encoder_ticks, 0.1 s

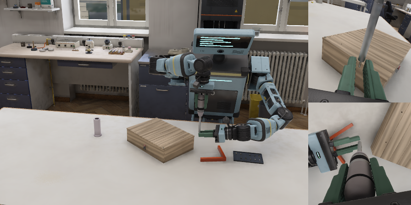R joints 141 18 -89 75 -73 101 64, 558 -82 1050, 0 1 -100, -8 -100 -1, 33. L joints 91 22 -68 77 -45 47 -77, 559 -72 895, -8 -98 -16, -100 8 1, 13. Torso joints 348. Base. Camera 2054 -68 1643, -92 -15 -37, -17 99 1
3654,2252,1030,2905,1219,3196,2773,33,3085,2293,1273,2928,1541,2578,1168,13,348,0,0,2048

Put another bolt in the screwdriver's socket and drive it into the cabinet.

3658,2250,1032,2901,1221,3200,2772,0,3085,2298,1275,2931,1542,2580,1169,13,348,0,0,2048
